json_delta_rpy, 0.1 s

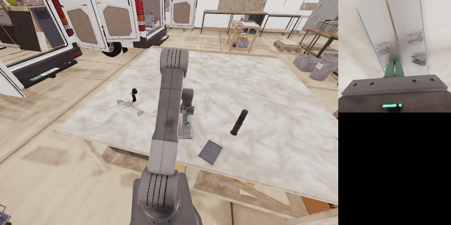R 568 -219 35, -3 1 -100, 38 93 -1, 5. Base. Camera -85 -12 736, 72 -10 -68, -13 -99 0

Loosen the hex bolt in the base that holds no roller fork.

{"arm": {"grip": 0.14}}
